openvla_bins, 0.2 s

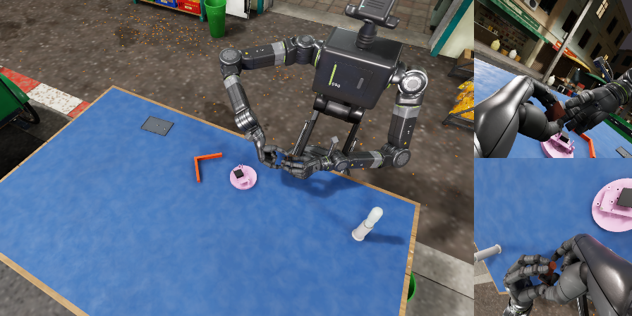R 184 8 1108, 94 33 8, -32 80 51, 30, tips 15 15 125, 15 78 126, 6 43 74, -10 40 66, -21 39 60. L 197 15 1109, -93 -17 33, 37 -47 80, 18, tips 15 -29 124, 23 -61 125, 6 -63 126, -10 -41 65, -22 -40 58. Base. Camera 1065, -1 -59 -81

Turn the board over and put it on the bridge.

128 128 128 128 128 128 59 128 133 128 128 124 128 128 128 128 128 128 128 128 128 128 128 128 128 128 128 128 41 128 128 128 128 128 128 128 128 128 128 128 128 128 128 128 128 128 128
